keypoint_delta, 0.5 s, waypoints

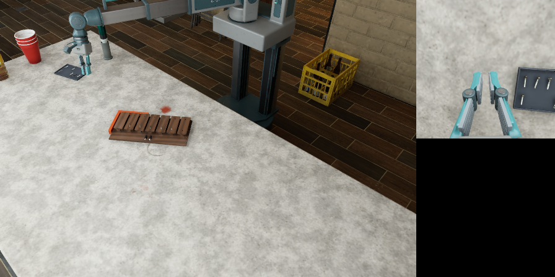R -577 874 1412, 0 97 -26, -93 9 35, 10. Base. Camera 936, 0 68 73, 100 0 0

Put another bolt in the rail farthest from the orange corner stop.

R397513555503511563505506567
